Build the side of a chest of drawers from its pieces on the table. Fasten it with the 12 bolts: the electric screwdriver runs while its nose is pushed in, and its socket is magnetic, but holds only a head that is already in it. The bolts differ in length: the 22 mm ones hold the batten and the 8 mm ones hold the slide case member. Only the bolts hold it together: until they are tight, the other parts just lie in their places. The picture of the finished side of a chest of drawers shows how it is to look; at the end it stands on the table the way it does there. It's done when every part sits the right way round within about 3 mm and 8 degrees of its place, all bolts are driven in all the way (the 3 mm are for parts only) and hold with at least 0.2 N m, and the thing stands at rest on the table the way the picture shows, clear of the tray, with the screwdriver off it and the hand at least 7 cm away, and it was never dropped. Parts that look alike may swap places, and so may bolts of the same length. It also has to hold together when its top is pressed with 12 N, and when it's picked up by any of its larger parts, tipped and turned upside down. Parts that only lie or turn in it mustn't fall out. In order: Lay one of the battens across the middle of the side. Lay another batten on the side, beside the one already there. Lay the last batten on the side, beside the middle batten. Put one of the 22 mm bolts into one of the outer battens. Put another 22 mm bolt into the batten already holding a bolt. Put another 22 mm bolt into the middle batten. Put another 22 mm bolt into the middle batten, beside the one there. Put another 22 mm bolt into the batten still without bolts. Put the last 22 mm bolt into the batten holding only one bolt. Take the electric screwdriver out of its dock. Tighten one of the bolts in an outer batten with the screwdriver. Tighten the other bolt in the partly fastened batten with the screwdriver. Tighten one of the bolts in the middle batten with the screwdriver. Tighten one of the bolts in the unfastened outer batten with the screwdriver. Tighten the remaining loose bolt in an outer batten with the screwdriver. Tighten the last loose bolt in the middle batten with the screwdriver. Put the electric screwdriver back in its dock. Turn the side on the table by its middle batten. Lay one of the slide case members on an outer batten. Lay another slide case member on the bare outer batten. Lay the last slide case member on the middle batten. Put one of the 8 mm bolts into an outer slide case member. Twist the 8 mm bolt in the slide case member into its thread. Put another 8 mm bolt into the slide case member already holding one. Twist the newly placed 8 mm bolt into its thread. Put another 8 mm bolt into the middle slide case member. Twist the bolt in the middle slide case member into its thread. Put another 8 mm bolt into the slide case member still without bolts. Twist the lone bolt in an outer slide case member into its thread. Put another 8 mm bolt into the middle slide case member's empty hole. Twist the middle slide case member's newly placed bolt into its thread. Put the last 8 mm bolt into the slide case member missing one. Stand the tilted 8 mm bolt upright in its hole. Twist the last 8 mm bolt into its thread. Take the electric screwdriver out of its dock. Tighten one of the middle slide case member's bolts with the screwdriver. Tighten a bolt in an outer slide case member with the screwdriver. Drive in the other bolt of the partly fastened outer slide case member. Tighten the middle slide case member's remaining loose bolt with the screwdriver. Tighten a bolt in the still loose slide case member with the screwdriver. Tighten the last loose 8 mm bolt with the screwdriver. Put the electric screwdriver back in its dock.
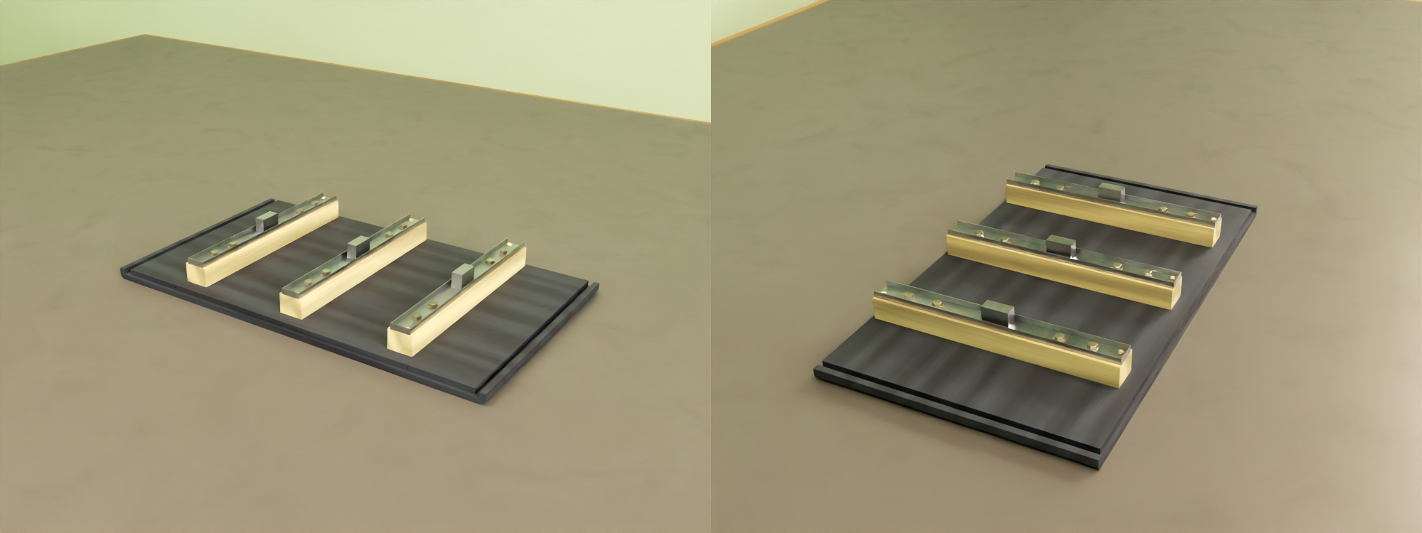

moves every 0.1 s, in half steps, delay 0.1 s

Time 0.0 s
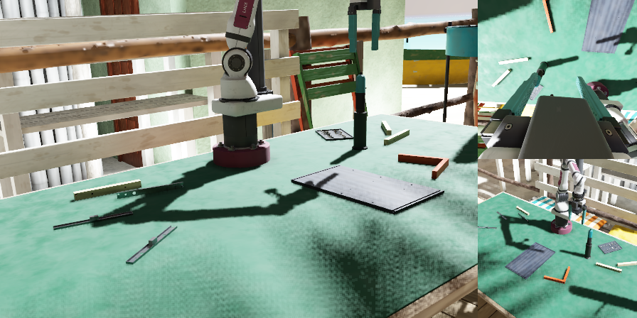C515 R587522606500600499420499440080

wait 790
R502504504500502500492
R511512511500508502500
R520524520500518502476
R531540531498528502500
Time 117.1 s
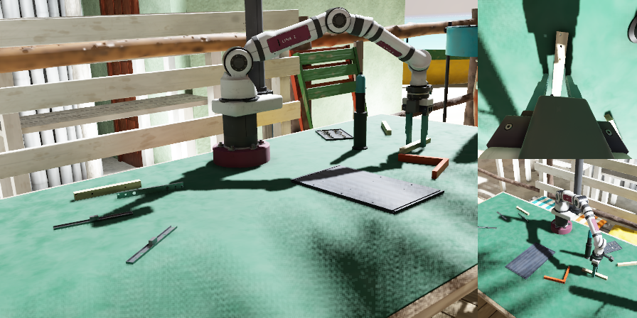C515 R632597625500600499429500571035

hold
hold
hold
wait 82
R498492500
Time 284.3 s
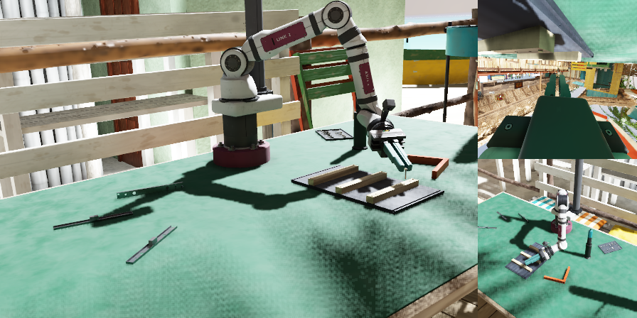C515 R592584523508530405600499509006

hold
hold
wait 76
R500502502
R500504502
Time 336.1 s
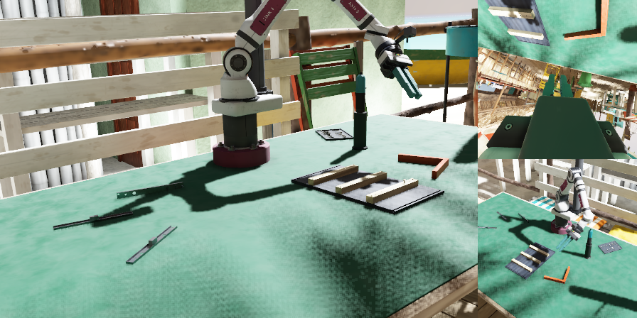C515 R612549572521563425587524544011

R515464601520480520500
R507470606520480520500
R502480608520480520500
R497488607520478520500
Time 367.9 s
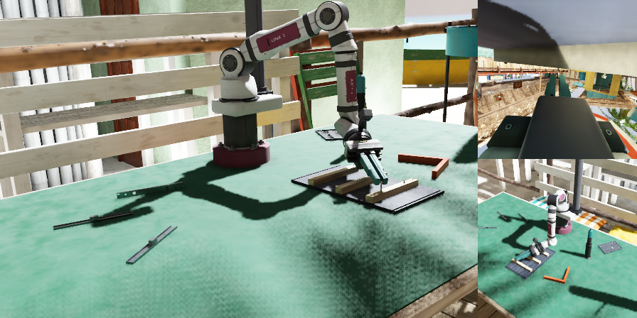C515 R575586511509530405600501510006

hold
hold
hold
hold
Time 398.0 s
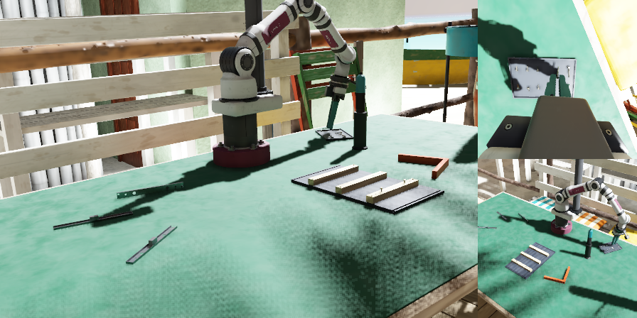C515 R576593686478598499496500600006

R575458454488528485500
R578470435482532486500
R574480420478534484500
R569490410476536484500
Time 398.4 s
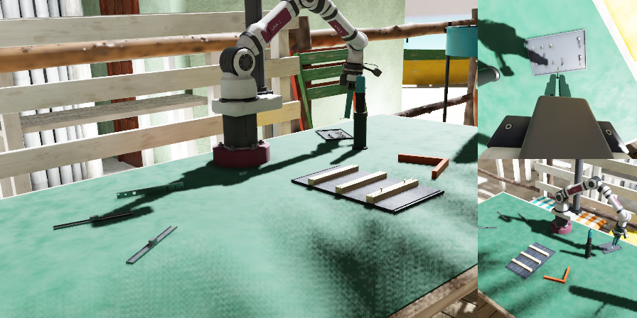C515 R590583678487599497513504599006

R562496405474536485500
R558496403472534483500
R554492402470534483500
R548490400470534483500
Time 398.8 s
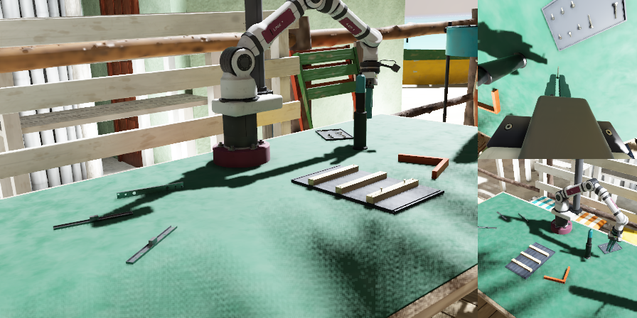C515 R606581657495598481542519589006

R539488397472534481500
R531486394472534479500
R526482391470532479500
R523476391470530479500
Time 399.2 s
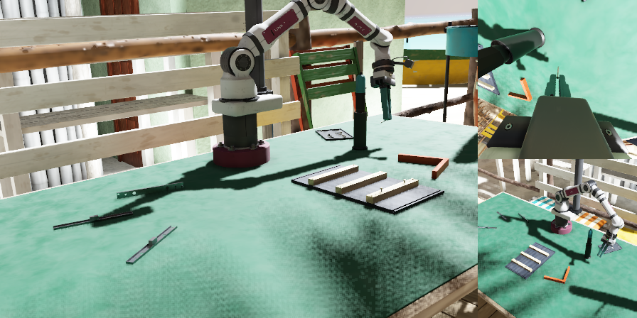C515 R614578635501593463566527570006

R519472393470528479500
R513472396471528477500
R507474395471528477500
R501476393471526477500
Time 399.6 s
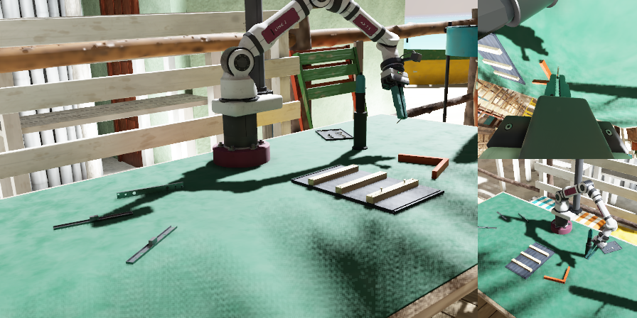C515 R618572612505583444583527548006

R495478394471524477500
R487482395473522477500
R479486394476522478500
R473490396478520478500
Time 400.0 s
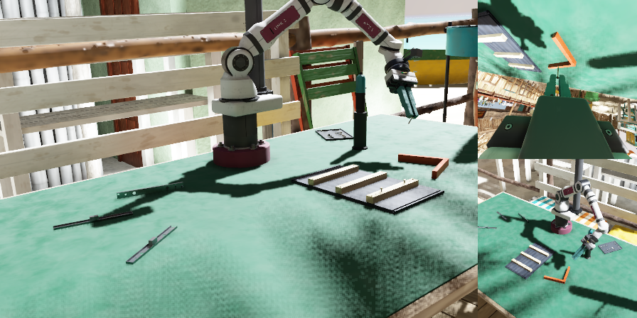C515 R617567589507570429594519528006

R467492399478518478500
R461496402478518480500
R457498402480518482500
R452504405480516482500
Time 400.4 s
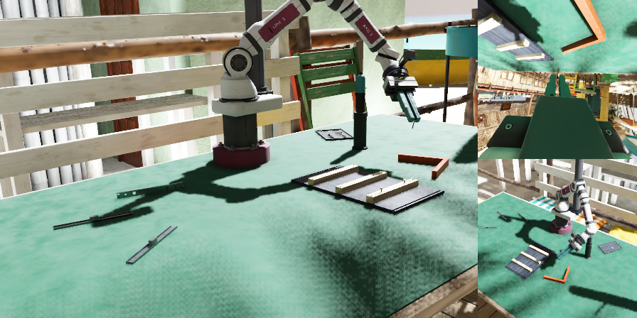C515 R611565568507557418599506512006

R446512409478514484500
R437522418479510488500
R426530429479506492500
R416538453482502498500
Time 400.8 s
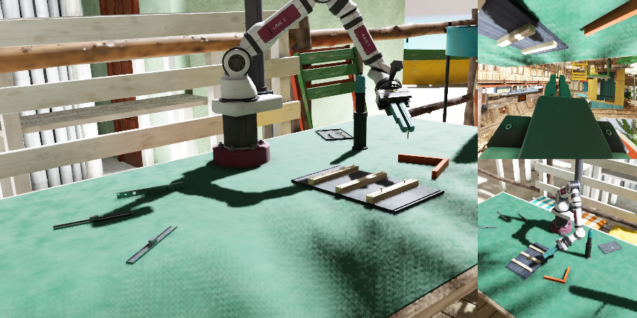C515 R600568548504544410600496503006

R411546475485498506500
R422552488487498511500
R441554494491498511500
R466546498495500507500
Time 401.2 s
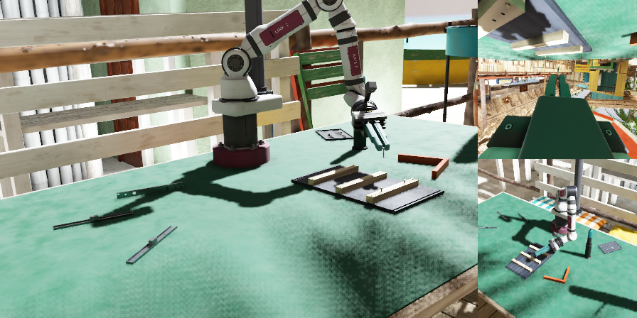C515 R583577541505533406600498504006

R484536500498500502500
R496522500
hold
R500502500
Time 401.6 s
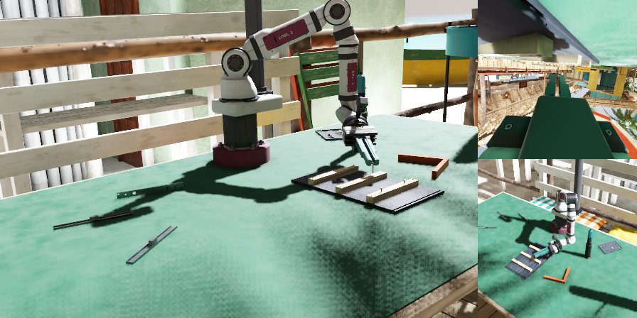C515 R578585541504531405600501505006

hold
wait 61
R500502500
R502504500
hold
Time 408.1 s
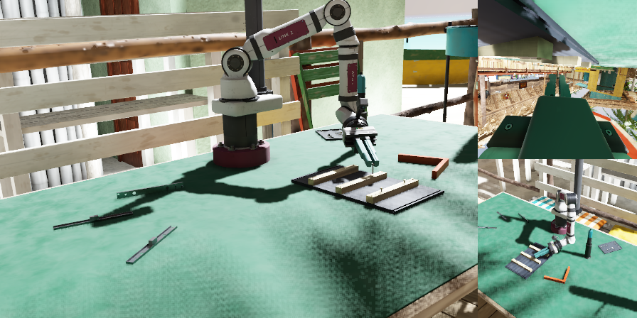C515 R578585541504531405600501505006

R502502498
R502502498
hold
hold
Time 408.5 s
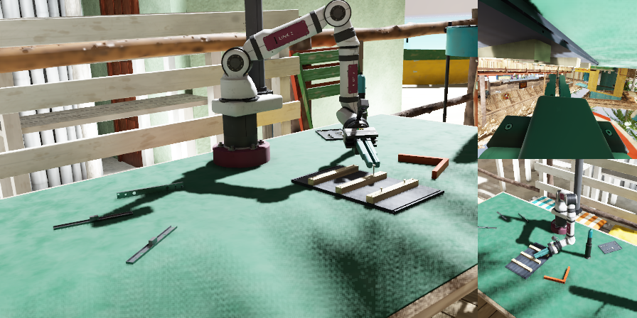C515 R578586541504531405600501505006

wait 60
R500502500
R498504502
R498506502
hold
hold
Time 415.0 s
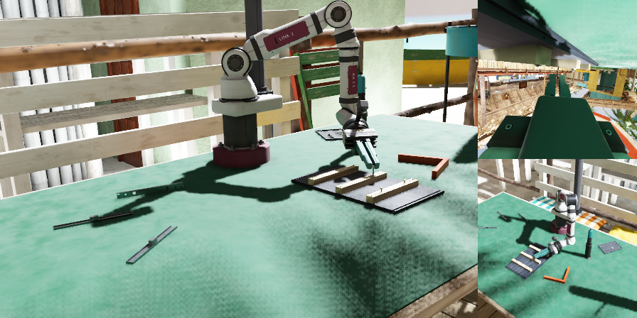C515 R578586541504531405600501505006

hold
hold
hold
hold
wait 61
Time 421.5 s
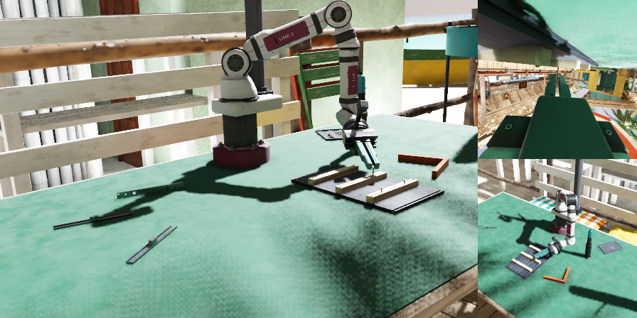C515 R578586541504531405600501505006

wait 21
R500502500
R500506500
R502508500
hold
R500502500500500500515
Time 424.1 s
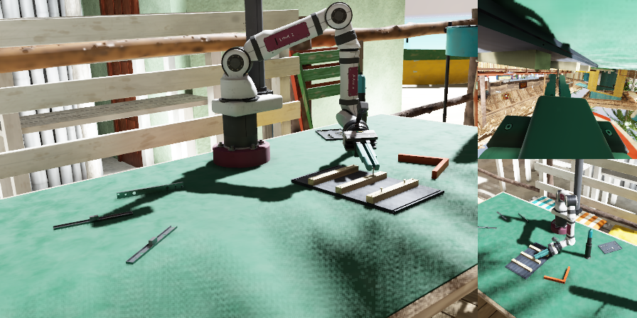C515 R578588541504531405600501505006

R500500500500500500505
hold
hold
hold
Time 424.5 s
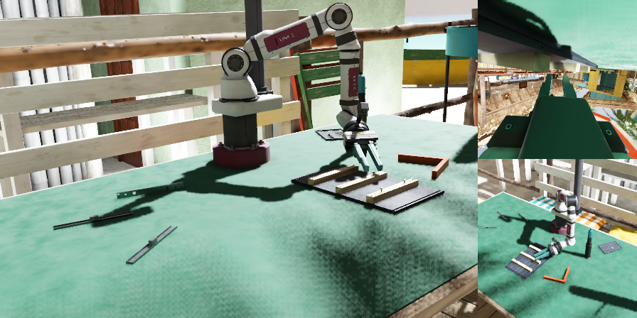C515 R578588541504531405600501504021

hold
hold
hold
hold
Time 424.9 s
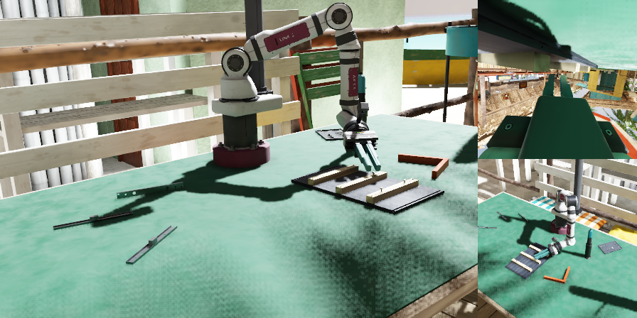C515 R578588541504531405600501505011

hold
hold
hold
hold
